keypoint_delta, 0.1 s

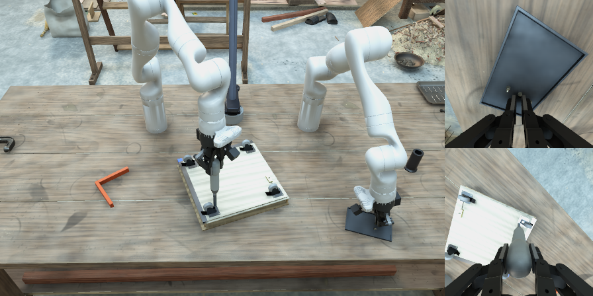R -25 808 778, 2 100 -3, -72 0 -69, 34. L 520 1022 734, 24 97 4, -16 0 99, 8. Camera 1812, 0 69 73, 100 0 0

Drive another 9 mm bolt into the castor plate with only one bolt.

R499498499493500494507500508 L500501500499500505501500496
